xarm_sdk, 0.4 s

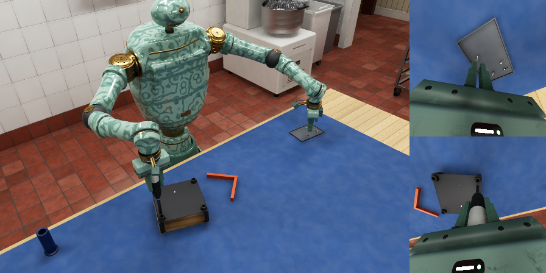R 574 -395 213, 0 0 -100, -9 -100 0, 30. L 539 461 48, 1 0 -100, -65 76 0, 7. Base. Camera 1365 -722 1008, -67 46 -59, 59 81 -5
right.set_servo_cartesian([574.0, -394.6, 213.2, -180.0, 0.1, -4.9])
right.set_gripper_position(230)
left.set_servo_cartesian([538.9, 461.0, 48.2, -179.8, 0.3, -139.2])
left.set_gripper_position(58)
base.move(0.0, 0.0, 0.0)

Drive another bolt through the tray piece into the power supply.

right.set_servo_cartesian([575.0, -394.4, 207.4, -180.0, 0.1, -4.9])
right.set_gripper_position(1)
left.set_servo_cartesian([539.6, 460.7, 47.9, -179.9, 0.2, -139.2])
left.set_gripper_position(67)
